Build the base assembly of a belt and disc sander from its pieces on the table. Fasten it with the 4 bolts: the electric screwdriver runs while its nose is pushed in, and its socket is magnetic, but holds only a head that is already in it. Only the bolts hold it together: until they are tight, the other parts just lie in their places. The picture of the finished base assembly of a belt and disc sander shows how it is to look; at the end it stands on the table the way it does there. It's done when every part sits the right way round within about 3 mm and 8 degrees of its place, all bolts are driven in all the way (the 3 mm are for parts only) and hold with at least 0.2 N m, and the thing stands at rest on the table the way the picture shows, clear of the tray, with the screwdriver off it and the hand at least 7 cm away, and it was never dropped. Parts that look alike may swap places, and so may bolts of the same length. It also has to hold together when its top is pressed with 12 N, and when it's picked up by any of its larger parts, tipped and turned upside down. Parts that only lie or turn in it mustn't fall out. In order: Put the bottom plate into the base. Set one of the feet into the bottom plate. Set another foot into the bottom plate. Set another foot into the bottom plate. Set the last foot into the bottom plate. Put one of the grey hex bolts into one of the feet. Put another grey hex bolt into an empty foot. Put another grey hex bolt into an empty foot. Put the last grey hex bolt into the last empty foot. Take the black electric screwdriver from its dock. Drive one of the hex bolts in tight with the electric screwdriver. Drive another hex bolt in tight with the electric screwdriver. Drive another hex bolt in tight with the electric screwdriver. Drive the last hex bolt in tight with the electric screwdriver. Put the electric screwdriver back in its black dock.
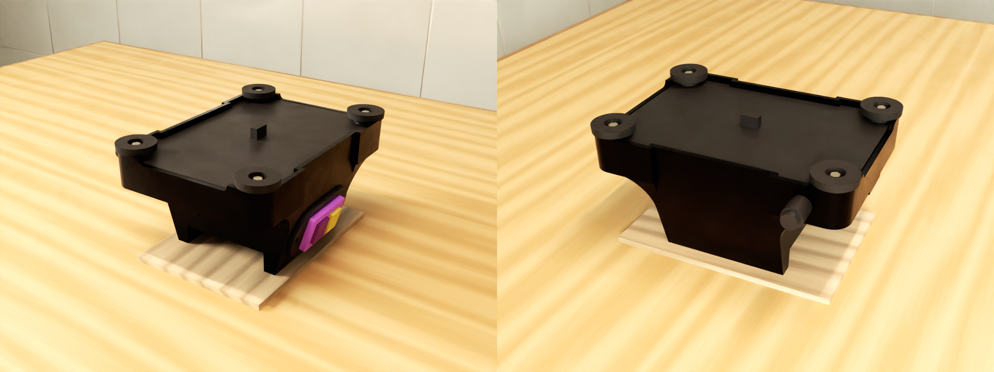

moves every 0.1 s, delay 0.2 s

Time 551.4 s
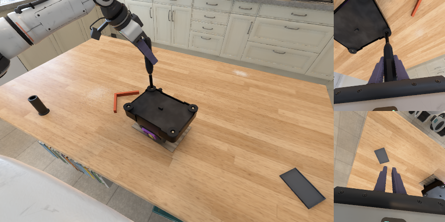C547 R600577280502597525400500506015e630544202 L484580393543586529444500583028e406538320 E525547

L501510501
L500510502
L499510503
hold
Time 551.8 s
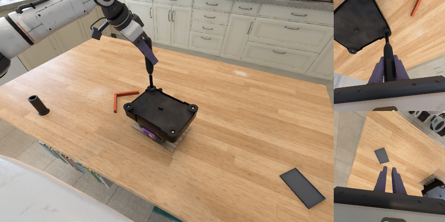C547 R600577280502597525400500506015e630544202 L485580393542586529444500583028e407538321 E525547

L498511502
L497511501
hold
L498511500
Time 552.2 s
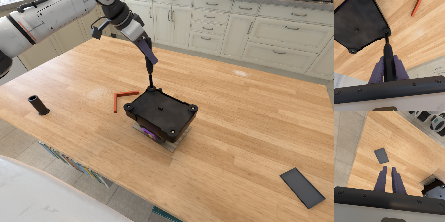C547 R600577280502597525400500506015e630544202 L484580394542586528444501583028e407538321 E525547

L499512500
hold
L499512501
hold
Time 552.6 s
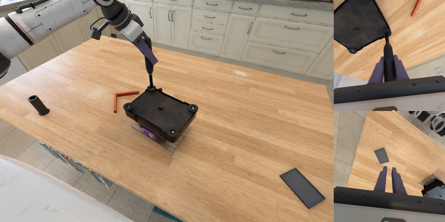C547 R600577280502597525400500506015e630544203 L484580393543586529444500583028e406538320 E525547

hold
L499513501
hold
hold
hold
L499514501
hold
hold
hold
L499515502
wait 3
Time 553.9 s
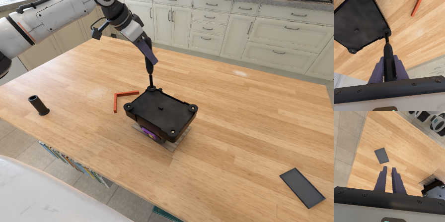C547 R600577280502597525400500506015e630544203 L484580394542586528444501583028e407538321 E525547

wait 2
L498509501
L498500501
L498493500
L498489500
L500485500
L501484500
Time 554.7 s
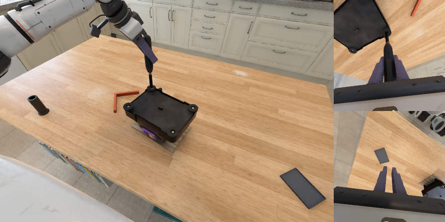C547 R600577280502597525400500506015e630544202 L484578393541587528444500583028e407537320 E525547

L501489500
hold
hold
hold
